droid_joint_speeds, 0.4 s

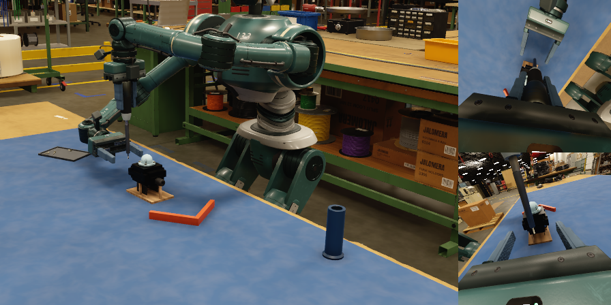R joints 40 37 -59 78 -38 60 -99, 460 -49 846, -7 99 -13, 100 7 0, 84. L joints 97 6 -85 79 -84 97 -7, 460 -38 1000, -1 0 -100, -98 -17 1, 34. Torso joints 358. Base. Camera 1268 1432 1377, -60 -74 -30, -78 62 2

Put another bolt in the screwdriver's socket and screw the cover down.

[0.00, -0.01, 0.00, -0.01, 0.00, 0.00, 0.00, 0.24, 0.03, 0.01, 0.02, -0.02, 0.02, 0.03, -0.02, 1.00, 0.000, 0.000, 0.000, 0.000]
